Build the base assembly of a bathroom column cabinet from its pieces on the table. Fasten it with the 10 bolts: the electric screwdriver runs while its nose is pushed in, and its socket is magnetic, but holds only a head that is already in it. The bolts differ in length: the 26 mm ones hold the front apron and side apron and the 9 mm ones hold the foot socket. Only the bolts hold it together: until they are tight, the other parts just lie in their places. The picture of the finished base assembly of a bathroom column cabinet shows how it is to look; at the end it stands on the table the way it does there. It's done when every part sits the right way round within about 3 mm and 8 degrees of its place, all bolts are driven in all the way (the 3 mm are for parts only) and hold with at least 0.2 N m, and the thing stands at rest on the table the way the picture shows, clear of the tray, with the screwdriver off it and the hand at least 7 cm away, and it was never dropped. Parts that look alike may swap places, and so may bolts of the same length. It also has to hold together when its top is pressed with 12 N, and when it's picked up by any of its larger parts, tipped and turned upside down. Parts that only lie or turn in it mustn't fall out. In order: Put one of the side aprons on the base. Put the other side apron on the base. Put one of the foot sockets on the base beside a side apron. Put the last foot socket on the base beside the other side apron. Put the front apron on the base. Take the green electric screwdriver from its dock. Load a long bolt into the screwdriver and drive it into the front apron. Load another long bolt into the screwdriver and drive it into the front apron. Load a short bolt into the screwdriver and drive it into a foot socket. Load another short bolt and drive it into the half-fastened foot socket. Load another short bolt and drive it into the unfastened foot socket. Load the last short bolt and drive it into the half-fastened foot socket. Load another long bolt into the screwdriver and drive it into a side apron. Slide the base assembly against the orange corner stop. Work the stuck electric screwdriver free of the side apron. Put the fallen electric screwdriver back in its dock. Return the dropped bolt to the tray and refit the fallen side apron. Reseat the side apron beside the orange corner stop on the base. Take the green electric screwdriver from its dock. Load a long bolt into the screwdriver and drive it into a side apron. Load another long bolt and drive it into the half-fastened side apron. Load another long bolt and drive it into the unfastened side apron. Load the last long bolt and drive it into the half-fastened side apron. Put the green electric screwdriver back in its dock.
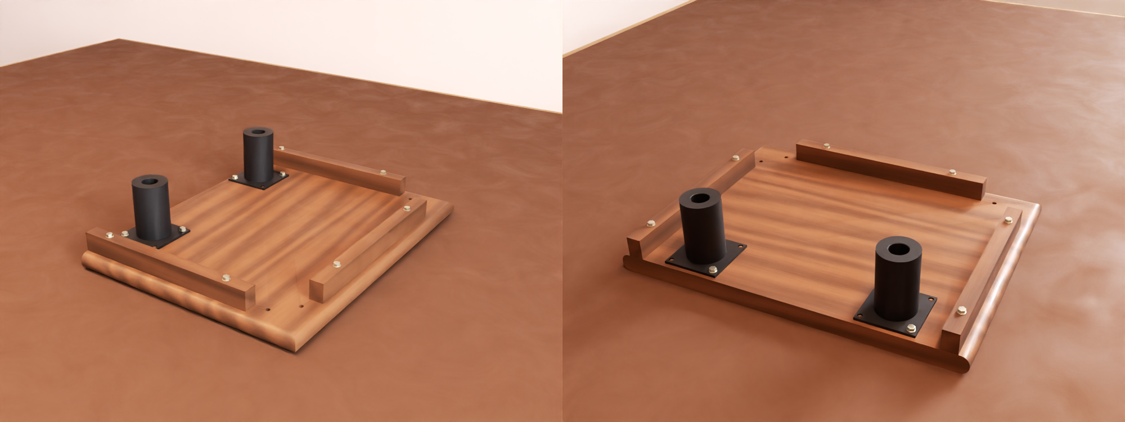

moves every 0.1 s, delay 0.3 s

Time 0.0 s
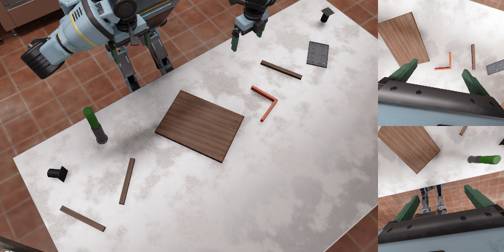C561 R455711435500600501419500442110e390693414 L556722460500600500581500558110e575701526

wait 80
B500499500
B501496500
B502492500
B502488500
B502484500
B503480501
B504476501
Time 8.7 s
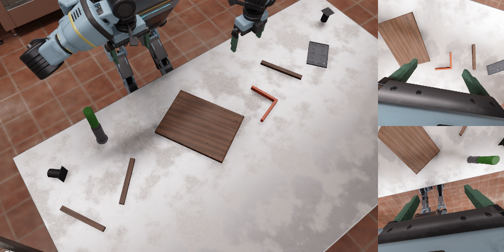C561 R453711434500600501419500442110e388693411 L554722458500600500581500558110e572701524

B505473500
B506471500
B506469501
B506467501
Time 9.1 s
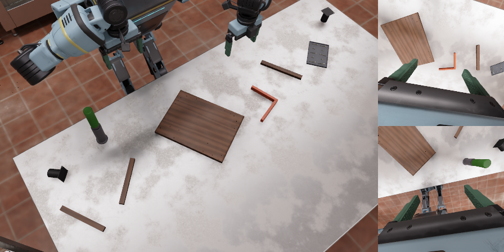C561 R447711427500600501419500442110e381693404 L548722452500600500581500559110e565701517

B506465500
B506463500
B507463501
B507463501
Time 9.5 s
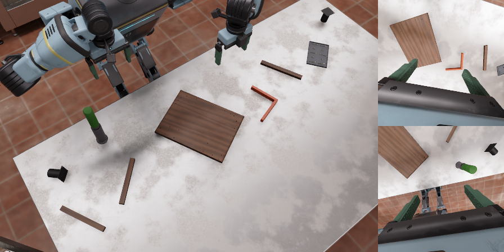C561 R437711416500600501419500441110e371693393 L538722442500600500581500559110e555701506

B507463501
B506464501
B506465500
B506466500
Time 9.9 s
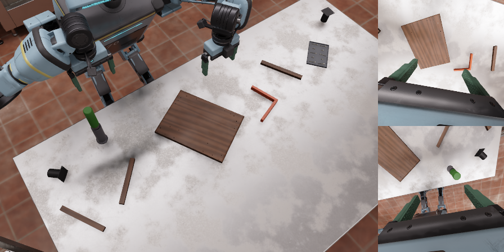C561 R425711404500600501419500441110e359693381 L526722429500600500581500559110e543701495

B506469501
B505472501
B504474500
B504477500
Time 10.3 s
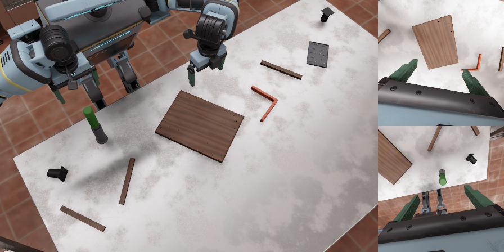C561 R414711393500600501419500441110e349693370 L515722418500600500581500559110e532701484

B504481500
B503485500
B502489500
B501492501
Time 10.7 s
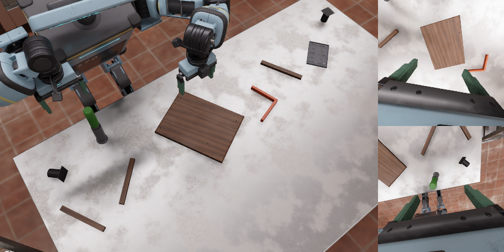C561 R407711385500600501419500441110e342693362 L507722410500600500581500559110e525701476

hold
hold
hold
hold
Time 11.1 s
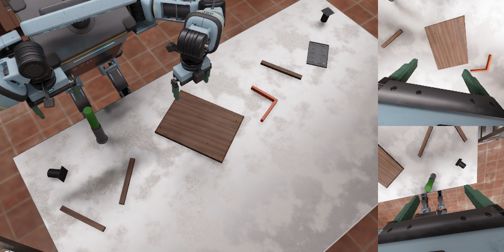C561 R404711382500600501419500441110e339693359 L504722407500600500581500559110e523701474

hold
hold
hold
hold
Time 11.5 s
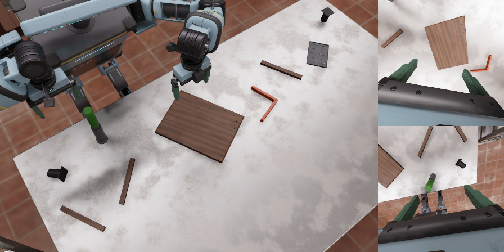C561 R404711382500600501419500441110e340693360 L505722408500600500581500559110e523701474

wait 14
R501501500500500500497
R503505498500500499500
R506511496501499497490
R510521494501498494500e489508499
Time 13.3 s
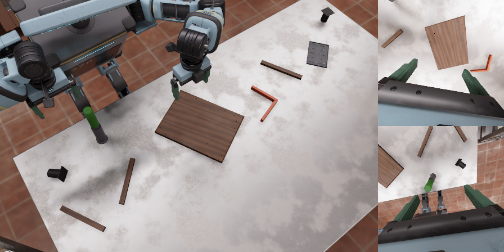C561 R404711382500600501419500441110e340693359 L505722407500600500581500559110e523701474

R515530491501497491486
R520536489502496489500e488521494
R523541488503496488486
R524545488503496487500
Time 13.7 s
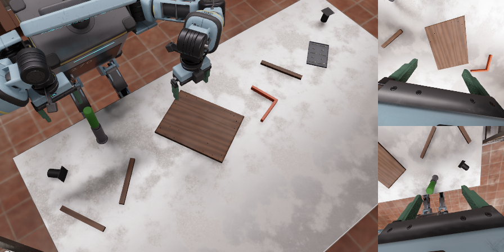C561 R407718380506600502421506439090e336697358 L505722407500600500581500559110e523702474

R524547489503496487485
R524544489502496487500e490528497
R524542488502497487486
R524542489502497487500
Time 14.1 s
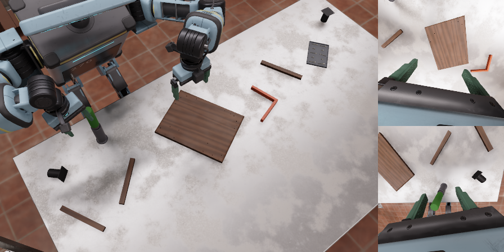C561 R418737375524597508427523436062e333710355 L505722407500600500581500559110e523701474

R525544489503496487489
R526543489503496487500
R526542489502496487500e500526500
R524540491502497487500
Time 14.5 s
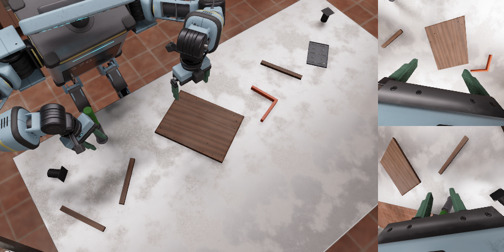C561 R428756370541590513437539433034e330723355 L505722407500600500581500559110e523701474

R520536492502497489500
R516530493501497491500
R512523494501498493500
R508515495501499495500
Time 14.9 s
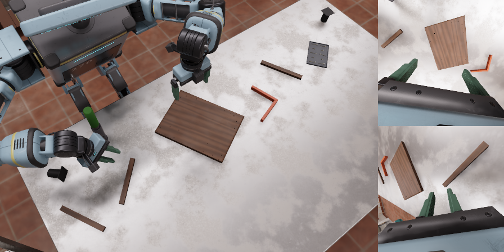C561 R439774366557580519449552432030e331734355 L505722407500600500581500559110e523701474

R505509497
R502505499500500499500
hold
hold
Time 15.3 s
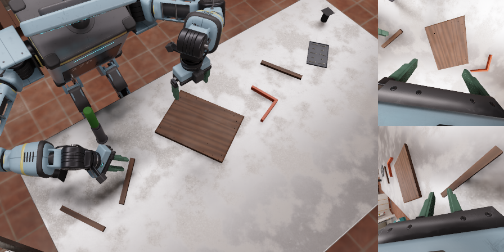C561 R444783363563574522456558431030e332740356 L505722407500600500581500559110e523701474

hold
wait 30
R501500500500501500504
R501501500501505503500
R502503500502510508500
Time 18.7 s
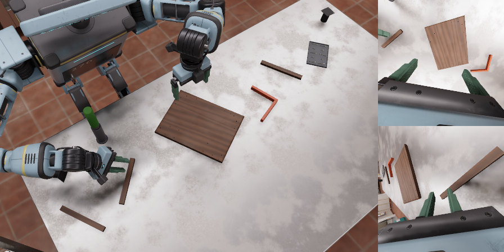C561 R444784363564574522456558431030e332740356 L505722407500600500581500559110e523701474

R502506499503517514500
R502508499503523519503e527486494
R502508499503527522500
R501508499504528522503
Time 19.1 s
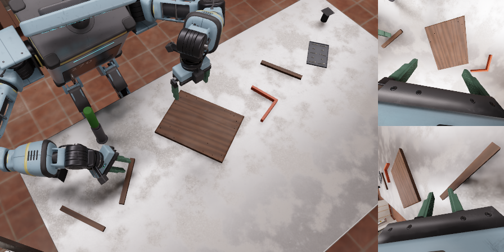C561 R445785363557581515439553441034e336738355 L505722407500600500581500559110e523701474

R500508501504528522500
R500507502504528522500
R500506502504526521500
R500505502503522518500
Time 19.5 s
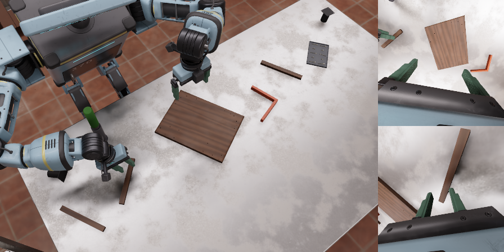C561 R445789363530596501407529476040e352733353 L505722407500600500581500559110e523701474

R500503502502515513500
R500502501501509508500
R499501501501505503500
hold
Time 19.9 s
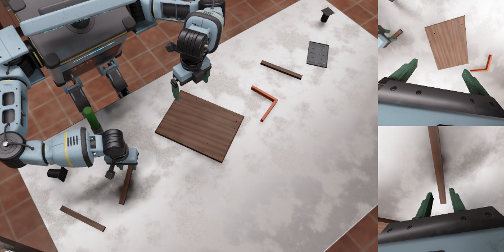C561 R445791363503600500400503509040e367731355 L505722407500600500581500559110e523701474

R500500500500500500500
hold
hold
hold
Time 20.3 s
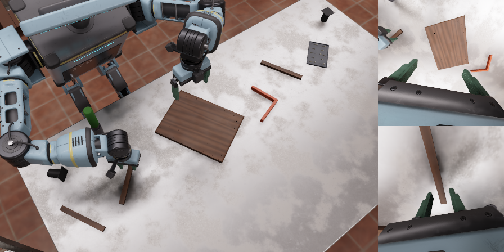C561 R445791364500600501401500513040e369731355 L504722407500600500581500559110e523701474

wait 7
R500503500
R501507500
R501512500
R501516500500501500500e502504501
R501515501
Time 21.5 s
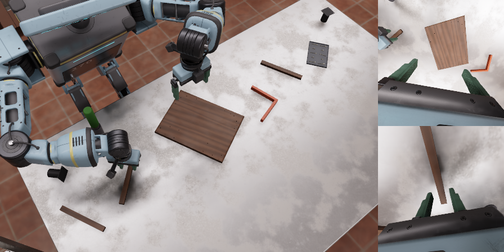C561 R445792364500600501401500513040e369732355 L505722407500600500581500559110e523701474

R501509501
R500505501
hold
R500501500
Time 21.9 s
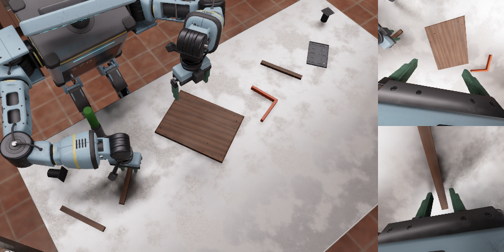C561 R446798364500600501401499514040e370734356 L505722407500600500581500559110e523701474

R500500500500500500460
hold
hold
hold
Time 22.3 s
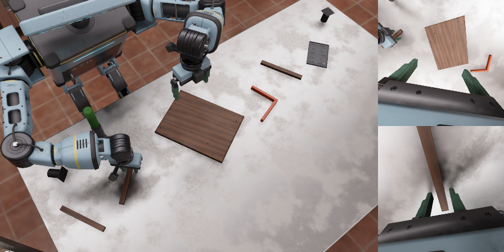C561 R446799364500600501401500514040e370734356 L505722407500600500581500559110e523701474

hold
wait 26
R500498500
R501492500
R501483500
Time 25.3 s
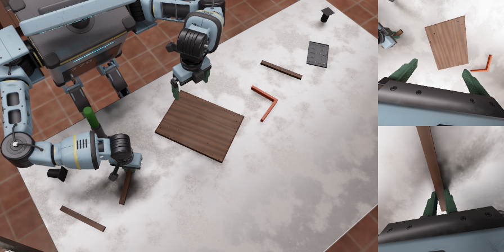C561 R446799364500600501401500514018e370734356 L505722407500600500581500559110e523701474

R501473501500501500500
R503464503503504501500
R509457507508510502500
R517458513512517503500
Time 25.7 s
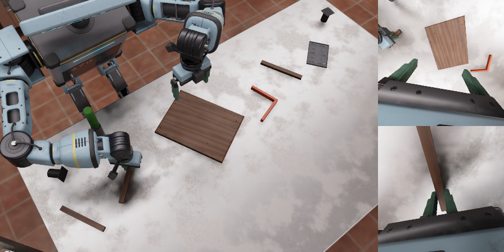C561 R446792364500600501401500514018e369731355 L505722407500600500581500559110e523701474

R523464518516522504500
R524470523519525504500
R521476527520527504500
R515483531520527505500
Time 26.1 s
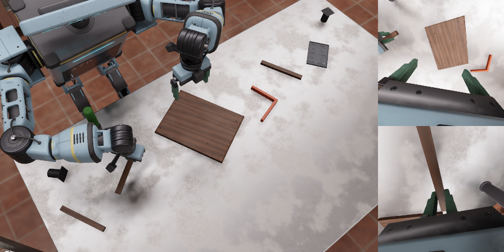C561 R453774370498598519407491537018e377725357 L505722407500600500581500559110e523701474

R510488536520527505500e498507499
R507492539520527504500 L498501499500500500496
R503495540520527504500 L493503498499500501500e500498501
R500497535520527504500 L484506497498500502488e500495502
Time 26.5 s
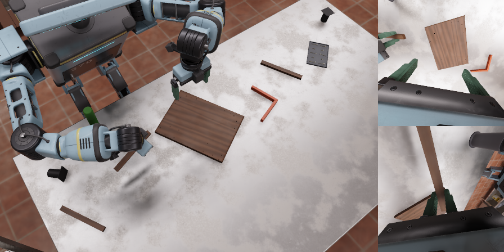C561 R460766384504588547431469565018e381727359 L505722407500600500581500559110e523701474

R498498526520527504500 L474511495498500504500e499493502
R496498516521527505500 L465517493497500505485e498496499
R494497506521527505500 L459519490496500506500
R492497496520527504500 L455521488495500507484
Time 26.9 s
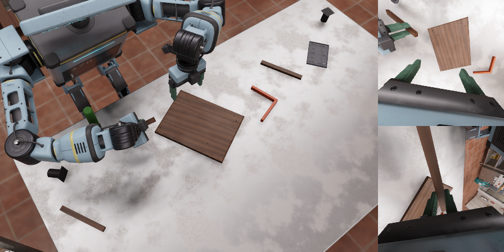C561 R460764399522572566464443574018e372734356 L498725406497600498580504559096e522700474

R491496486520527504500 L453521488495500507500e496510487
R490496479520527505500 L453521489495500507483
R490496474520527505500 L454520489495500507500
R490497472519526504500 L456519489495500507495
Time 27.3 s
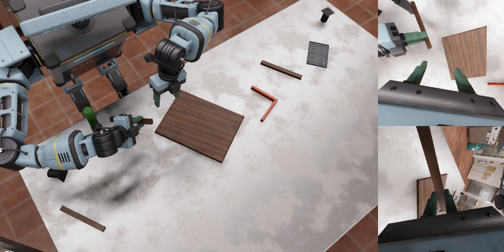C561 R457762397547552571498420560018e355741354 L478734401488599491580515559065e521703470

R491498473517523503500 L458518489496500507500e492510485
R492499477513518503500e474499504 L462516491496500506500
R494500484509512502500 L469513493497500505500
R497499491504506501500 L478508494497500504500
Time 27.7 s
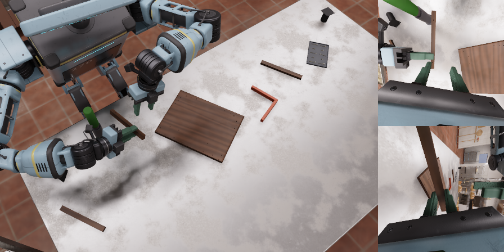C561 R453761386570537561523408530018e338744355 L459743396478596484577527557046e518708463

R499502497502502501500 L486508496
L493504497499500501500
L497502499
hold
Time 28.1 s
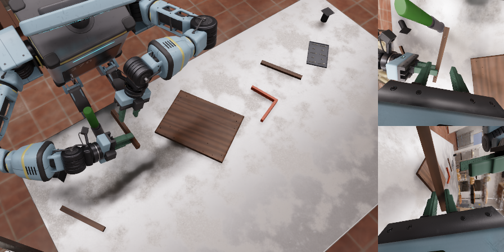C561 R451761381576534555528406519018e333743356 L448747393473594480576534556046e515710459

hold
hold
hold
hold
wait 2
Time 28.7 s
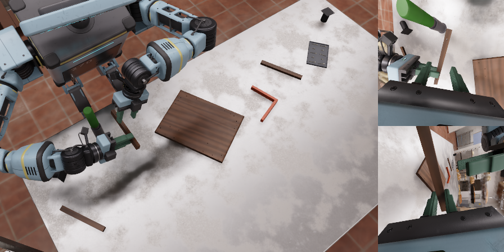C561 R451761381576534555528406519018e333743356 L447748393472594480576534556046e515710458

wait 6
L500501500
L499505499
L499511497
L497519495
L496523494
L496522494500500501500
L496518494
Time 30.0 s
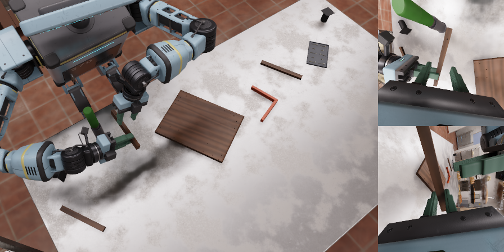C561 R451761381576534555528406519018e333743356 L446753392472594480576534556046e515713457

L497513496
L499508498
hold
L500501500
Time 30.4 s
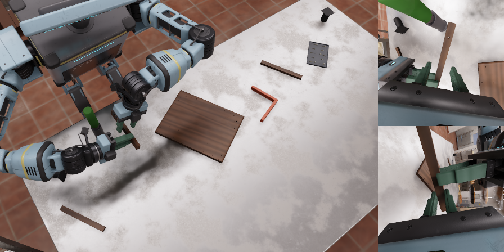C561 R451761381576534555528406519018e333743356 L445761389472594480575535556046e513718455

L500500500500500500460
L500500500500500500460
L500500500500500500460
L500500500500500500469
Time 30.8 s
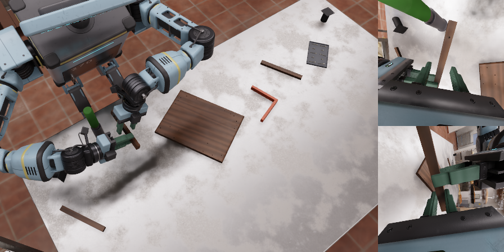C561 R451761381576534555528406519018e333743356 L445762389472594480575535556045e514718455

hold
hold
hold
hold
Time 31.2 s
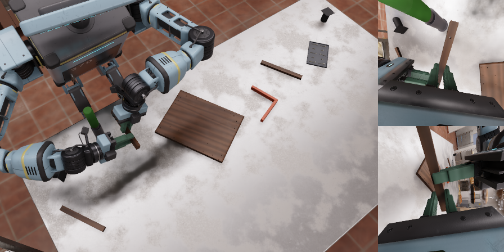C561 R452761381576534555528406519018e333743356 L445762389471594480575535556012e513718455

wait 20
R499499500500500500522
hold
hold
hold
R499500499
R496499496
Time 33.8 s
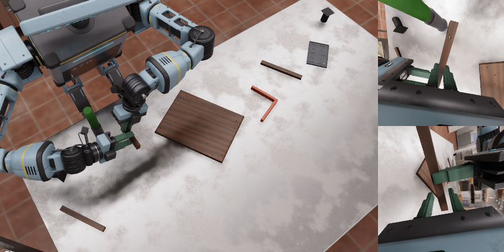C561 R451761381576534555528406519040e332743356 L445762389472594480575535556012e514718455

R490496492
R481493485
R474492476500501502503 L500499500
R474498464501502507500 L502496502
